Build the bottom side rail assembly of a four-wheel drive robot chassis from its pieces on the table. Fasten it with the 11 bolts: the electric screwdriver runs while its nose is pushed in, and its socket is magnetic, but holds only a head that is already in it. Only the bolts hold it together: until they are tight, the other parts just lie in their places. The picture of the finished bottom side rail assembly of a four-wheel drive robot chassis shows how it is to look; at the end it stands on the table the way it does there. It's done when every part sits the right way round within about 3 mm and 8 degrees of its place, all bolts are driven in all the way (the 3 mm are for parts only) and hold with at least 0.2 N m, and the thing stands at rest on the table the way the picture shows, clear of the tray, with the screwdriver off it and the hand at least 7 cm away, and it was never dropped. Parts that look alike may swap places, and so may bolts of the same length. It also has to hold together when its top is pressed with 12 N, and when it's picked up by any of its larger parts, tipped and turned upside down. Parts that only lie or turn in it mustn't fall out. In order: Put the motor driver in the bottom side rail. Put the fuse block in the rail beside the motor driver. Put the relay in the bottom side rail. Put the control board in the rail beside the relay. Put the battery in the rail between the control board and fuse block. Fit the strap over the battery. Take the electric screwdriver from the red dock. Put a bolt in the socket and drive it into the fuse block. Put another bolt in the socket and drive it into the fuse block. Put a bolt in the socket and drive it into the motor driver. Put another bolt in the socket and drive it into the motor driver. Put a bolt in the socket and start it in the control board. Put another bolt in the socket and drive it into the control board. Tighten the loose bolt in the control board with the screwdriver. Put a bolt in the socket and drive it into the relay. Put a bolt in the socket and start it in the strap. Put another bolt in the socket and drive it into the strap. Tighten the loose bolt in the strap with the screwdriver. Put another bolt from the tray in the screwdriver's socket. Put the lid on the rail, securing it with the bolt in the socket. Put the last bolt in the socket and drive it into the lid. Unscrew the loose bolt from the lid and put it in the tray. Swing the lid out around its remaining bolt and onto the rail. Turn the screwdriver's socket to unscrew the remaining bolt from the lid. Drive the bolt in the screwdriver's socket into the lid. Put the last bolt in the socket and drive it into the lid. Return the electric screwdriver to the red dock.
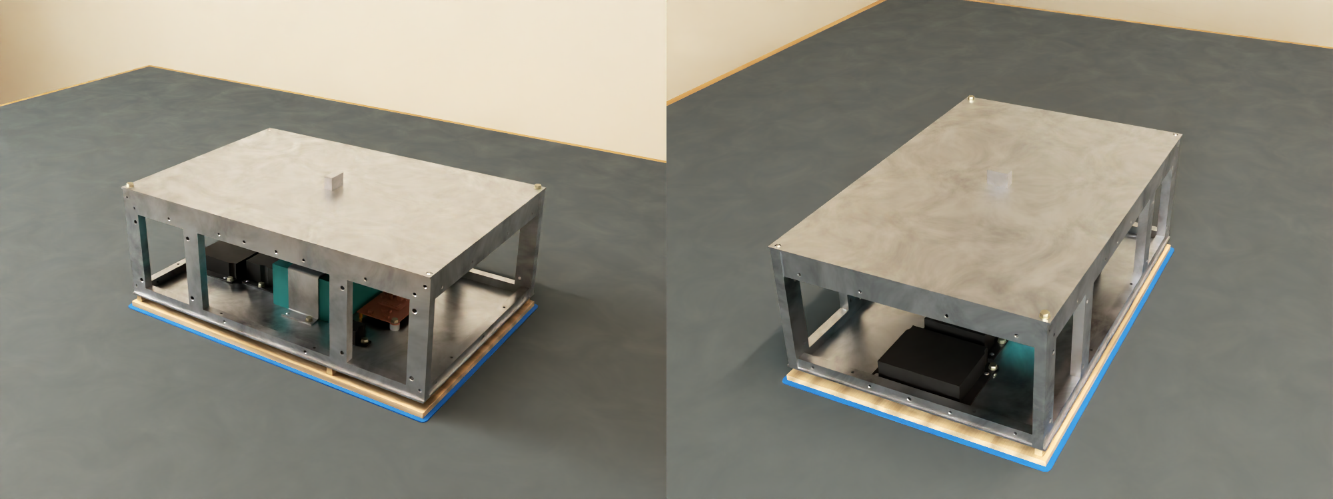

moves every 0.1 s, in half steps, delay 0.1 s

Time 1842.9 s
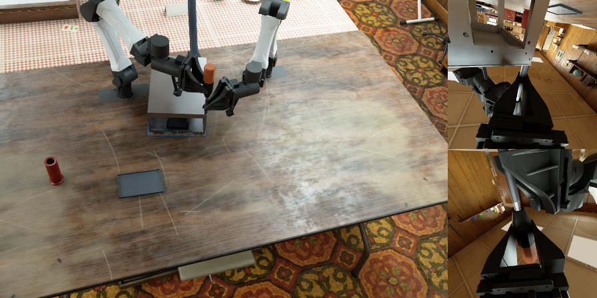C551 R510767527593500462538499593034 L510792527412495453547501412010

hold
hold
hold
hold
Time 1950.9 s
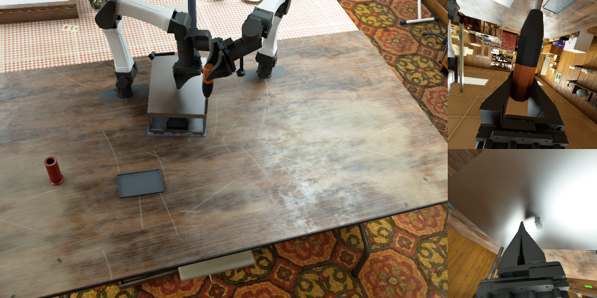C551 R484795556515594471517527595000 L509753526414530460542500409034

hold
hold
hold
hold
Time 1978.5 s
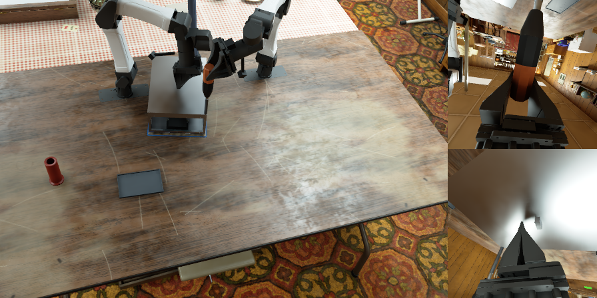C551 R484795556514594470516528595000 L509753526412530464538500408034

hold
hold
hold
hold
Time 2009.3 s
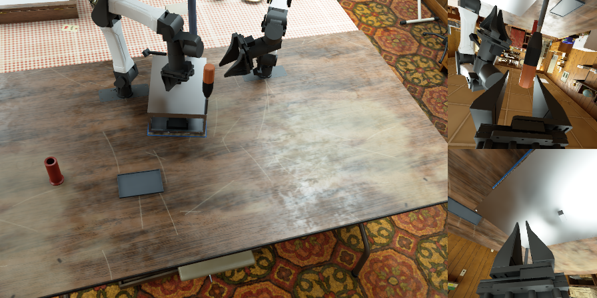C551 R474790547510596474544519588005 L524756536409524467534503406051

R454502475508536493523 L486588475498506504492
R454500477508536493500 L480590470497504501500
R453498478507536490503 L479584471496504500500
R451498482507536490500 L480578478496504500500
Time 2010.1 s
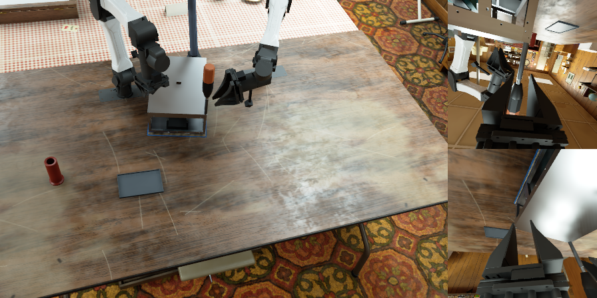C551 R456789538511597477581504559030 L519785528407522471529499404030

R487500498502510496500
hold
R497500501503502499500
R499500502
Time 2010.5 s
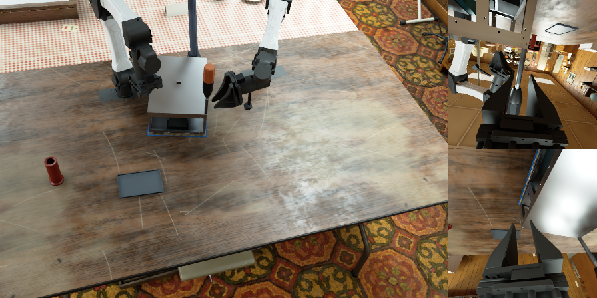C551 R453789537512597477585502552030 L519787528407522472529499404030

hold
hold
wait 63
L495500497
L487500495500500500500
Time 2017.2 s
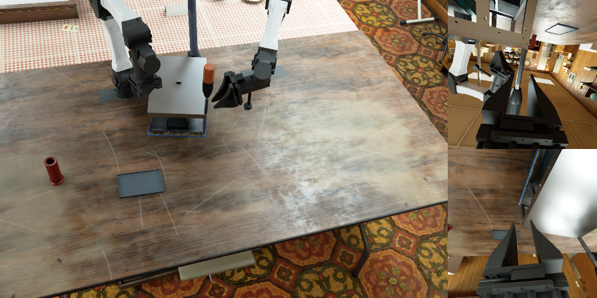C551 R453789537512597478585501552030 L519787528407522472529499404030

L483500494
L482498495
L481500497502500501500
L481500497
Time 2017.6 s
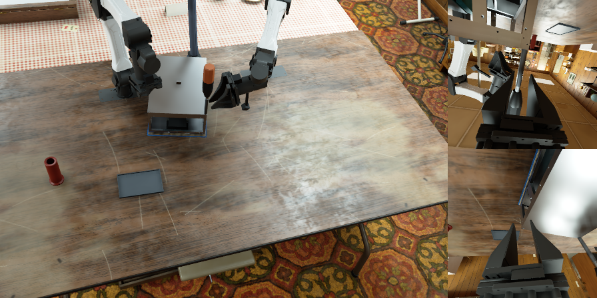C551 R453789537512597478585501552030 L516787528407522472528499404030

L481502497503500499500
L481500497
L486500497
hold
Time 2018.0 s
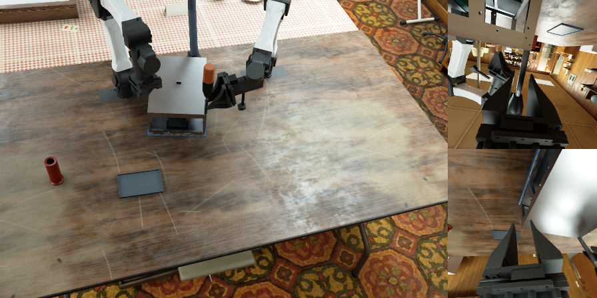C551 R453789537512597478585501552030 L512788527407523473528500404030

hold
hold
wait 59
L500500500500498500470
hold
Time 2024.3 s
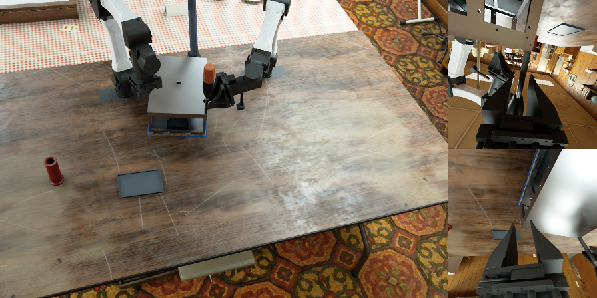C551 R453789537512597478585501552030 L511788527407523473528500404030

hold
R499500502500500500500
hold
hold
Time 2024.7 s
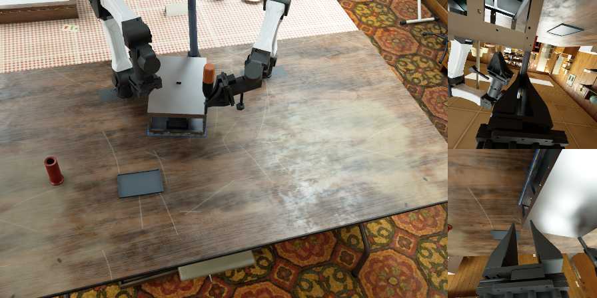C551 R453789537512597478585501552030 L512788527407523472529500404010

L500500500500500500500
hold
hold
hold
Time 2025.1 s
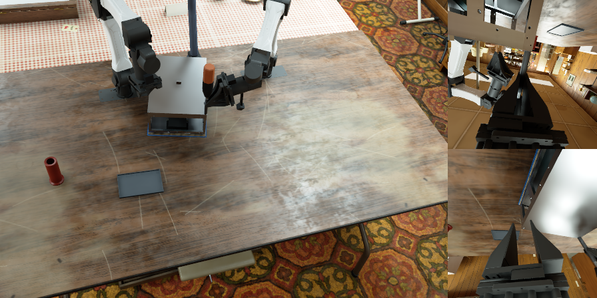C551 R453789537512597478585501552030 L512788527407523472529500404010

hold
hold
hold
L500500500500498500500
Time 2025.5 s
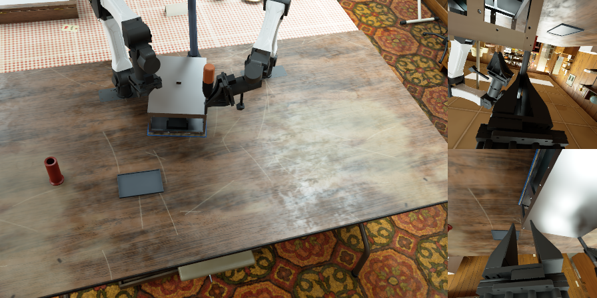C551 R453789537512597478585501552030 L512788527407523472529500404010

L500500500500494500500
L500500500500490500500
L500500500500488500500
L500500500500488500500
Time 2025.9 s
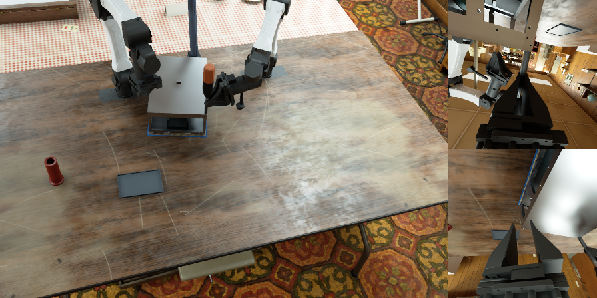C551 R453789537512597478585501552030 L512788527408523469532500405010

L500502500499488502500
hold
L500502500500496500500
hold
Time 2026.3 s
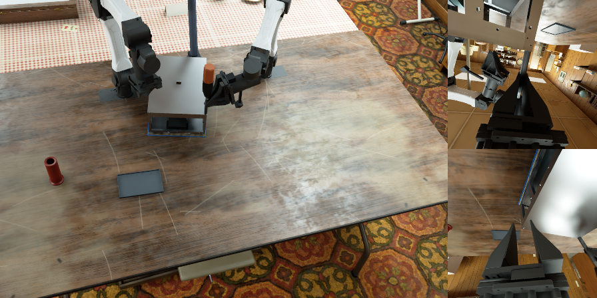C551 R453789537512597478585501552030 L512788527410522463538500408010

hold
hold
hold
hold
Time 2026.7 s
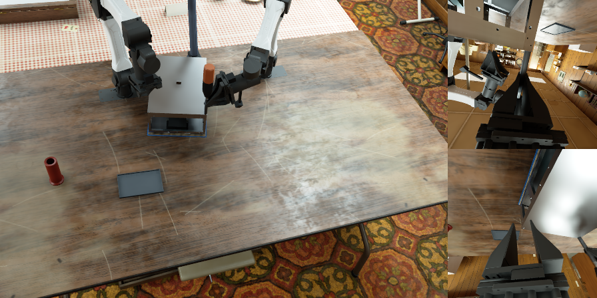C551 R453789537512597478585501552030 L512788527410522462539500408010

hold
hold
hold
hold
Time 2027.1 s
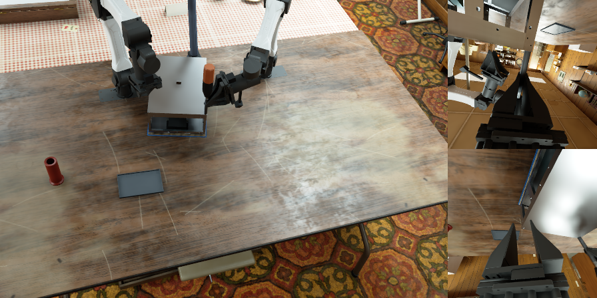C551 R453789537512597478585501552030 L512788527410522462539500408010

hold
hold
hold
hold
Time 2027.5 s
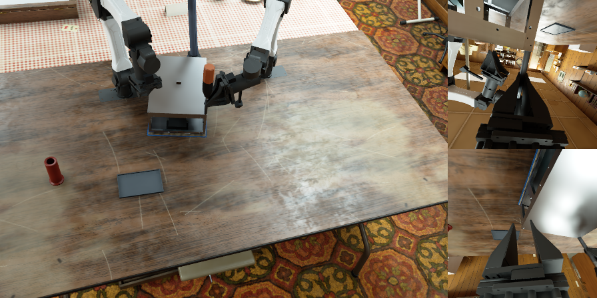C551 R453789537512597478585501552030 L512788527410522462539500408010

hold
L499500502500496500500
L499500502500492500500
L499500502500490500500
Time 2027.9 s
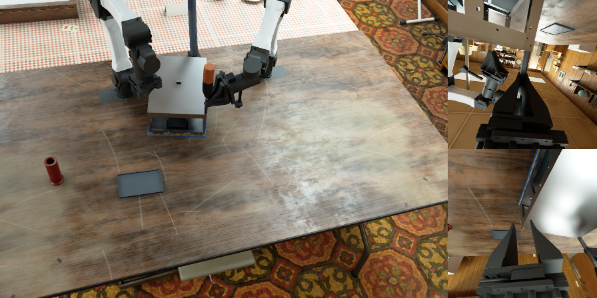C551 R453789537512597478585501552030 L512788527410522462540500408010

L499500502500490500500
L502500501500490500500
L502498501500490500500
hold
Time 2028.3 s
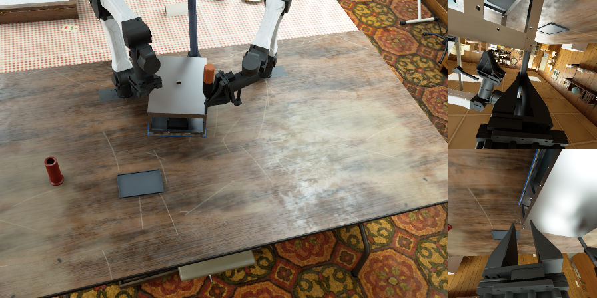C551 R453789537512597478585501552030 L512788528413522455546500411010

L500500500
hold
hold
hold
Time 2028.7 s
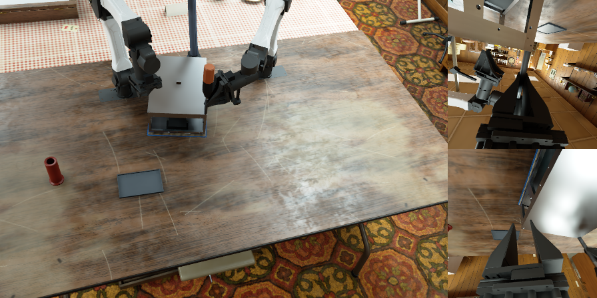C551 R453789537512597478585501552030 L512788528415523453548500412010

hold
hold
hold
hold
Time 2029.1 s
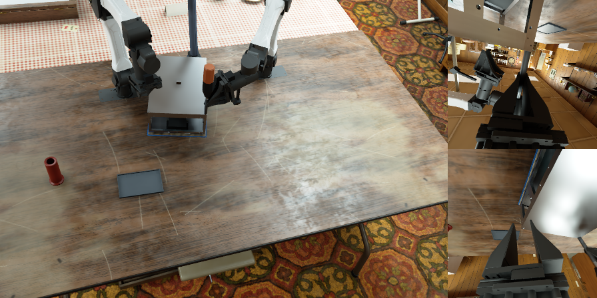C551 R453789537512597478585501552030 L512788528415523453548500412010

hold
hold
hold
hold
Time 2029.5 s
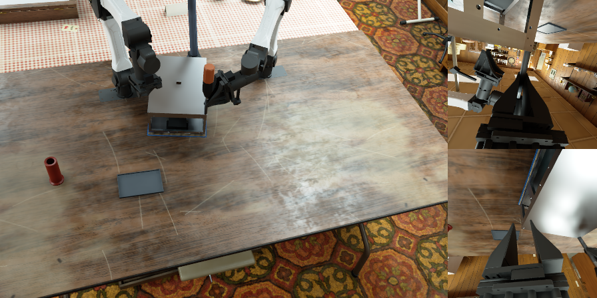C551 R453789537512597478585501552030 L512788528415523453548500412010

hold
hold
L500500500500498500500
L499498502502494501500
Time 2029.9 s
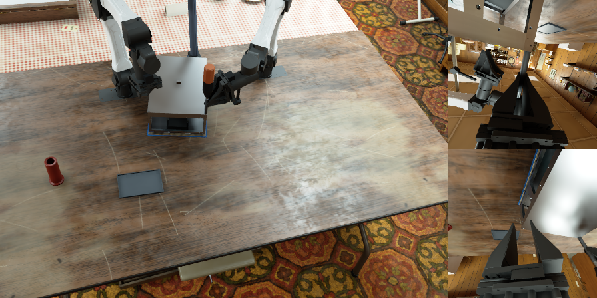C551 R453789537512597478585501552030 L512788528415523453548500412010

L499500502502490501500
L499500502502488501500
L499498502501488503500
L499498502501490503500
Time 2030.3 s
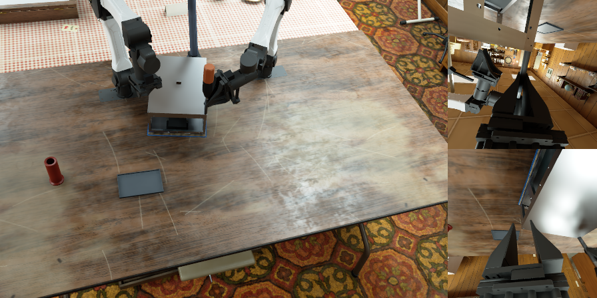C551 R453789537512597478585501552030 L512788528417523449553500415011

L499498502500492500500
hold
hold
hold
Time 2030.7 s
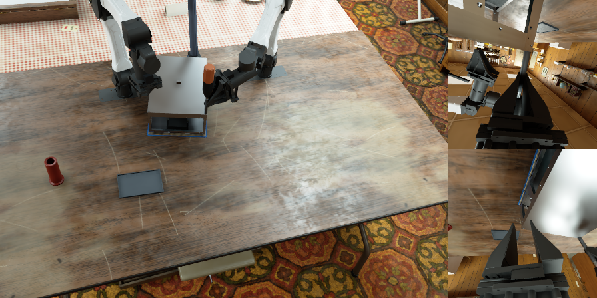C551 R453789537512597478585501552030 L512788528420523444557500418011

hold
hold
hold
hold
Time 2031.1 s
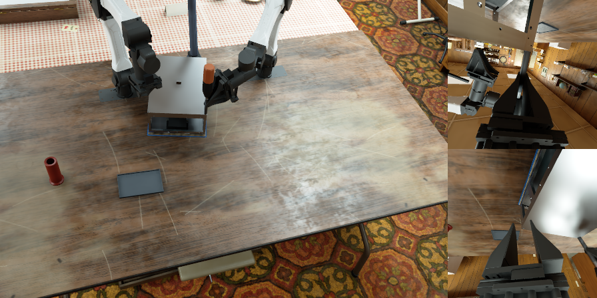C551 R453789537512597478585501552030 L512788528420523444558500418010

hold
hold
hold
hold
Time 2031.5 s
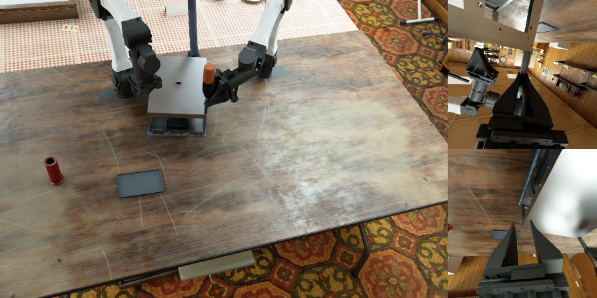C551 R453789537512597478585501552030 L512788528420523444558500418010

hold
hold
hold
hold
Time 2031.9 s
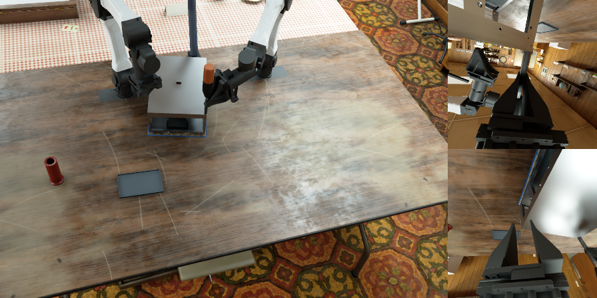C551 R453789537512597478585501552030 L512788528420523444558500418010

hold
hold
hold
hold
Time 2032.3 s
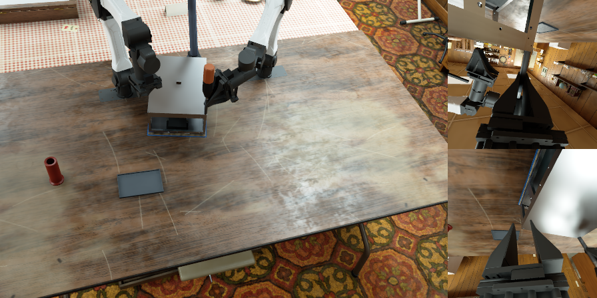C551 R453789537512597478585501552030 L512788528420523444558500418010

hold
hold
hold
hold
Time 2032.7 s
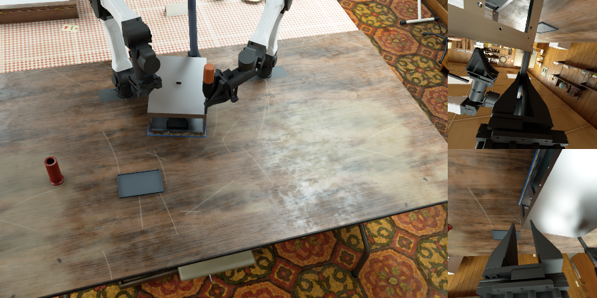C551 R453789537512597478585501552030 L512788528420523444558500418010

hold
hold
hold
hold
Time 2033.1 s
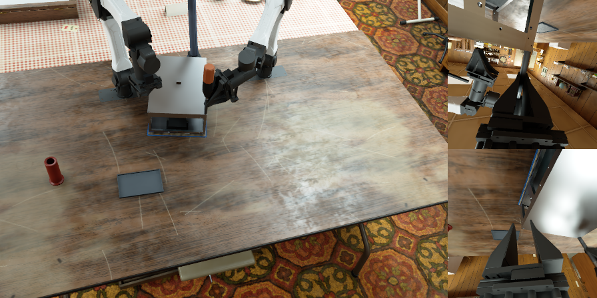C551 R453789537512597478585501552030 L512788528420523444558500418010

hold
hold
hold
hold
